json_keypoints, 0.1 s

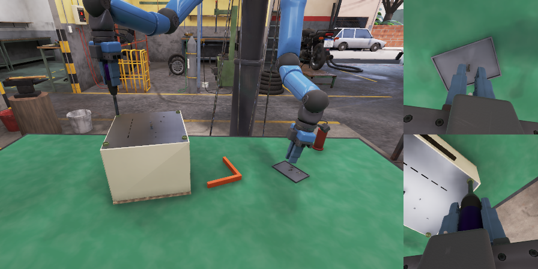R 706 -230 328, 0 0 -100, -5 -100 0, 31. L 452 364 61, 8 -13 -99, -87 -49 -1, 16. Base. Camera 1181 369 492, -78 -42 -46, -47 88 1
{"right": {"points": [705.6, -229.6, 447.6, 707.3, -204.5, 327.5, 704.9, -255.8, 327.7]}, "left": {"points": [441.7, 379.4, 179.4, 436.2, 355.6, 60.5, 467.3, 373.1, 60.9]}, "base": [0.0, 0.0, 0.000]}

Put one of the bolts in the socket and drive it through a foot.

{"right": {"points": [706.4, -230.3, 439.2, 707.4, -209.5, 319.2, 705.4, -250.8, 319.2]}, "left": {"points": [443.0, 379.0, 178.6, 437.3, 355.2, 59.8, 468.4, 372.7, 60.2]}, "base": [0.0, 0.1, 0.000]}
